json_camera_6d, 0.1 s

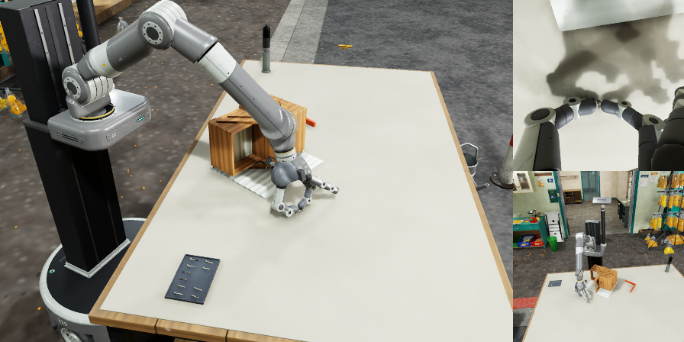R 124 114 1370, 23 86 45, 80 -43 42, 6, tips 0 -16 158, 30 125 157, 0 13 160, -30 125 156. Base. Camera 855, 0 -84 -55
{"arm": {"position": [0.124, 0.114, 1.370], "rotation": [-0.557, -0.262, 0.788, 0.799, -0.430, 0.421], "gripper": 0.006, "thumb": [0.000, -0.016, 0.158], "index": [0.030, 0.125, 0.157], "middle": [0.000, 0.013, 0.160], "ring": [-0.030, 0.125, 0.156]}, "base": [0.000, 0.000, 0.000]}

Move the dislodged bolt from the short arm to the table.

{"arm": {"position": [0.123, 0.116, 1.369], "rotation": [-0.557, -0.261, 0.789, 0.798, -0.431, 0.421], "gripper": 0.007, "thumb": [0.000, -0.017, 0.159], "index": [0.030, 0.124, 0.157], "middle": [0.000, 0.013, 0.160], "ring": [-0.030, 0.125, 0.157]}, "base": [0.000, 0.000, 0.000]}
